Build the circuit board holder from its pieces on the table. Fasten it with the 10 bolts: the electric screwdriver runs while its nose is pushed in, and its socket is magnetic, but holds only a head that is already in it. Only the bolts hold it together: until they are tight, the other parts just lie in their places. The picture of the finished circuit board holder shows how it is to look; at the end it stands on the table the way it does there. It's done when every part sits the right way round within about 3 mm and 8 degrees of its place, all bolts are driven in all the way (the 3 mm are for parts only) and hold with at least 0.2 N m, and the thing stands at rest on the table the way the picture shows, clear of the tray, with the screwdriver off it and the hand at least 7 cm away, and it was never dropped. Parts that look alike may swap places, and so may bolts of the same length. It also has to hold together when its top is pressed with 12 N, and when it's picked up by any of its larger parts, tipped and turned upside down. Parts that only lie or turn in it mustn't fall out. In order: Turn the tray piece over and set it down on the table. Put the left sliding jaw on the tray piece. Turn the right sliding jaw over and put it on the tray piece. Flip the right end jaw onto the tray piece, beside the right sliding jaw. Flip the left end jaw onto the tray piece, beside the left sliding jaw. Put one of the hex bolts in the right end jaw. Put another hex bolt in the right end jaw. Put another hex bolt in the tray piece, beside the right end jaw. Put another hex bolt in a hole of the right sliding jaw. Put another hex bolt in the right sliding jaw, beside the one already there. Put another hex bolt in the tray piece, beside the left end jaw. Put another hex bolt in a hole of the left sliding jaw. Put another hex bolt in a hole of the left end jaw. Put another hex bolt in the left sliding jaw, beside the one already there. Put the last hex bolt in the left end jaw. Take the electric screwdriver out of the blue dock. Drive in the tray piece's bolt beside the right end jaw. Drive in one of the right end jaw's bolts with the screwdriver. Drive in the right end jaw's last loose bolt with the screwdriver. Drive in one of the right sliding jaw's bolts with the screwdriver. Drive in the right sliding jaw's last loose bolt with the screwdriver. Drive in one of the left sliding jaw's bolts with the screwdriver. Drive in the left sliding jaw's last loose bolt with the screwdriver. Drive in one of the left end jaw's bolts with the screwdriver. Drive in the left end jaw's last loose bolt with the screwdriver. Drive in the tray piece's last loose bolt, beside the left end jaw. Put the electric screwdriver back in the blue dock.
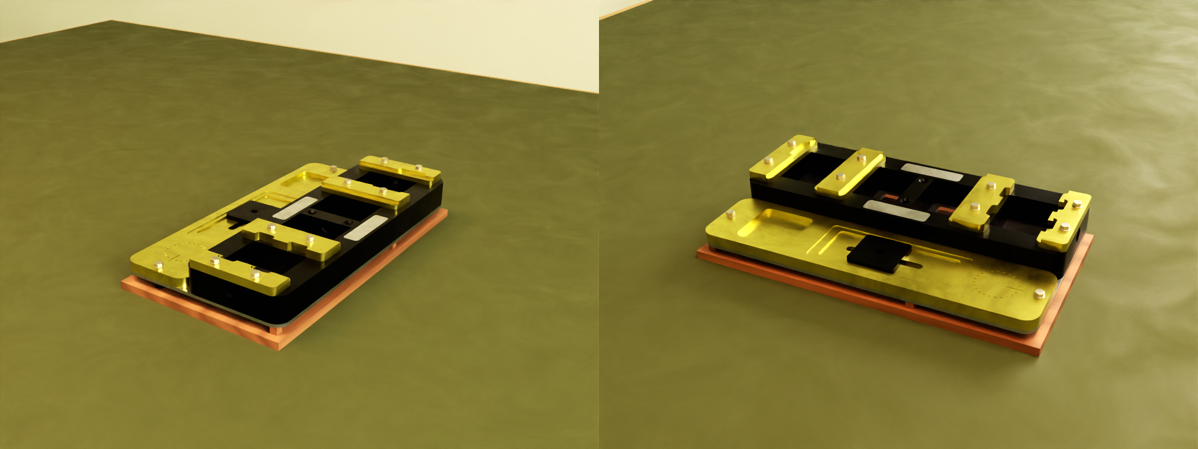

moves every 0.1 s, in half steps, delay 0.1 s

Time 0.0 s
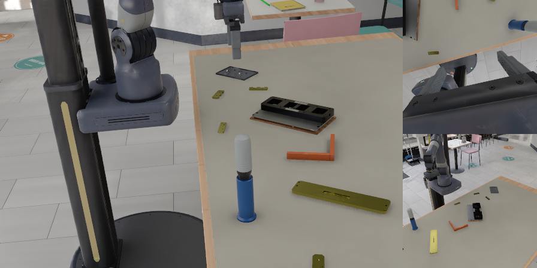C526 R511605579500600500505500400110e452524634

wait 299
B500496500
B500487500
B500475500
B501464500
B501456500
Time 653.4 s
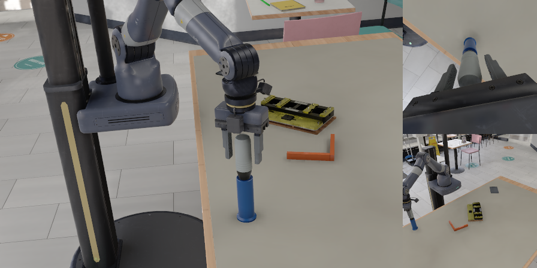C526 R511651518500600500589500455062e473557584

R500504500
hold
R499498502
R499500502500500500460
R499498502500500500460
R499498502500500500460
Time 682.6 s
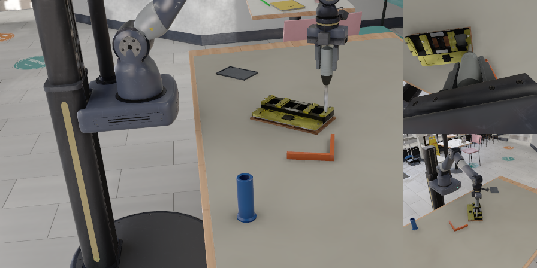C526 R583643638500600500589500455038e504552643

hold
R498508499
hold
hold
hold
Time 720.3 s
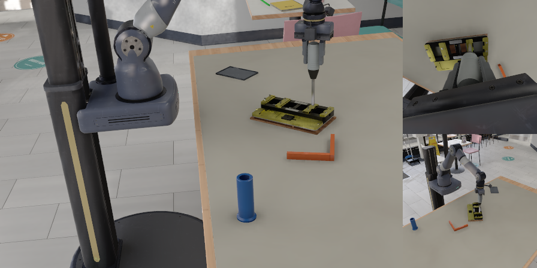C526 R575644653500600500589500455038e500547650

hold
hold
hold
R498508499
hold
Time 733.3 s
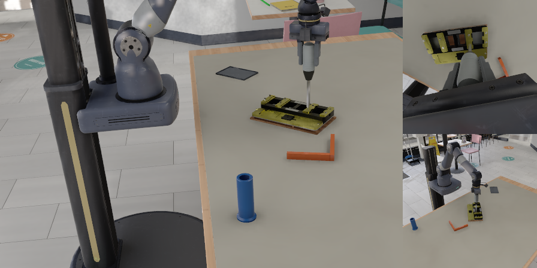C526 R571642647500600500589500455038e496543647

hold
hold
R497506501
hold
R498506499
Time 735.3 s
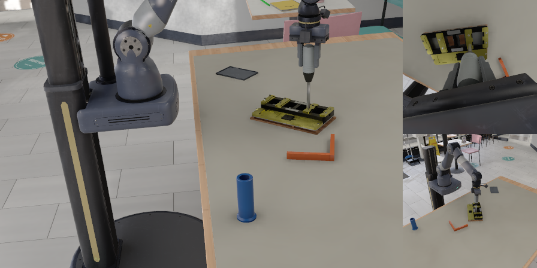C526 R571643647500600500589500455038e497544647

hold
hold
hold
R498508499
hold
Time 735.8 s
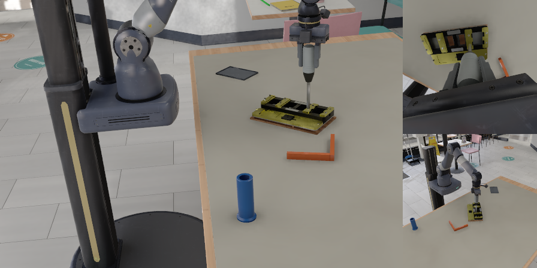C526 R571643647500600500589500455038e497544647

hold
hold
hold
hold
R498508499
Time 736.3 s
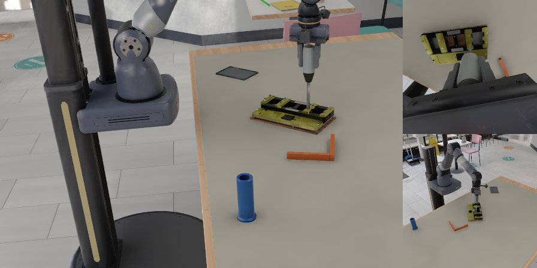C526 R571644647500600500589500455038e497544647

hold
hold
hold
hold
hold
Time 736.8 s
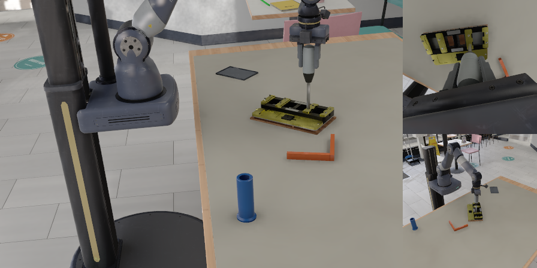C526 R571644647500600500589500455038e497544647

R496508498
hold
hold
hold
R498508499
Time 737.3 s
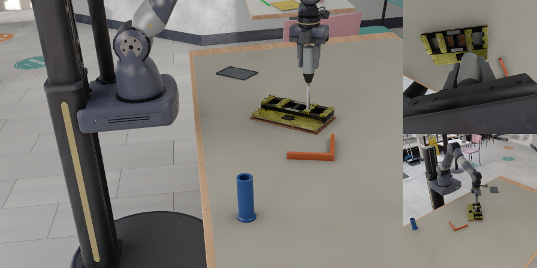C526 R570644647500600500589500455038e497544647

hold
hold
hold
hold
hold
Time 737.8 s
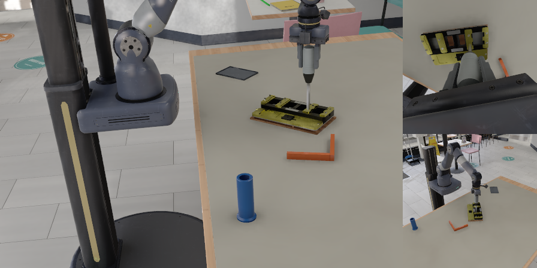C526 R570644647500600500590500456038e497544647

hold
hold
hold
hold
hold
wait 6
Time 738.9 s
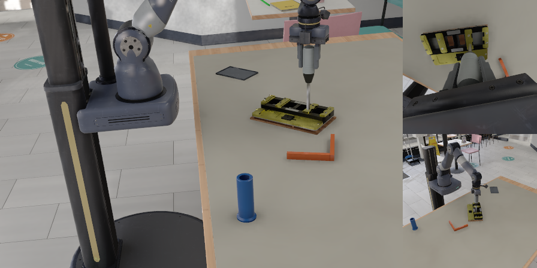C526 R571644647500600500589500455038e497544647

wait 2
R498498499
R497488501
R489470508
R477446519
R453448539
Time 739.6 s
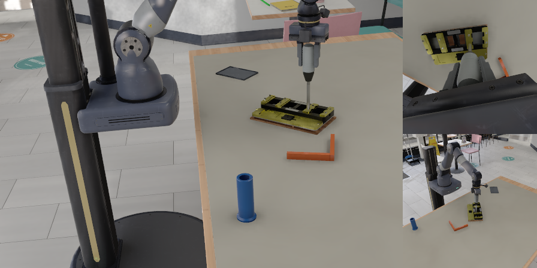C526 R569640648500600500589500455038e493541648

R431472555
R429492560
R437500553
R456510538
R473516522
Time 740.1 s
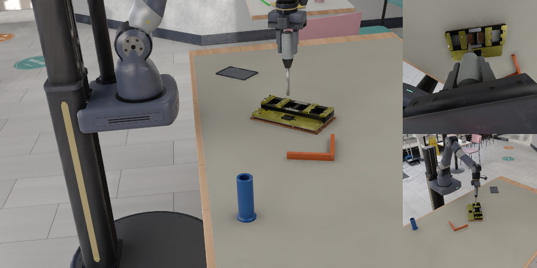C526 R553636662500600499589499455038e481533653

R488516510
R495510502
R498504499
hold
hold
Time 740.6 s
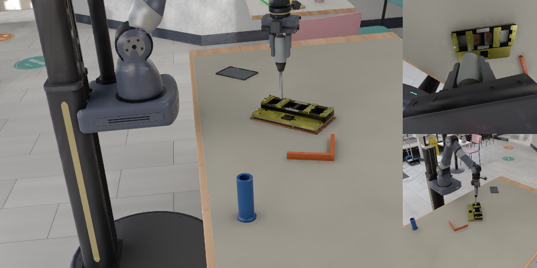C526 R551639664500600500589500455038e481533654

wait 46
R497498496
R495500493
R494500490
R495498493
R496498494
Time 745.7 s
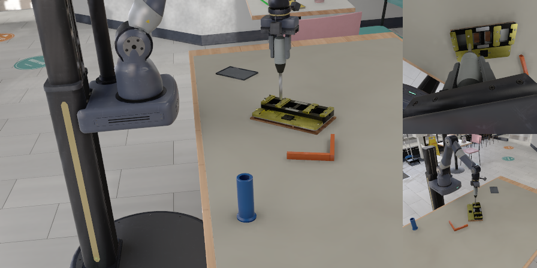C526 R550640662500600500589500455038e481533653

hold
R497500496
R498500499
R498500499
hold
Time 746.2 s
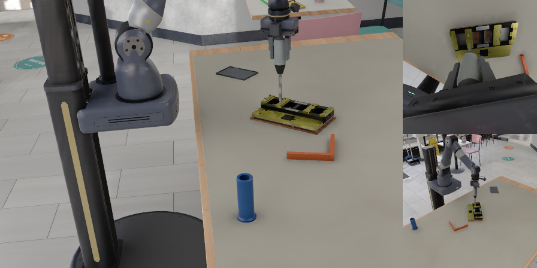C526 R550641662500600500589500455038e481533653

R498498499
R498498499
R498500499
R498500499
R498502499
R498504499
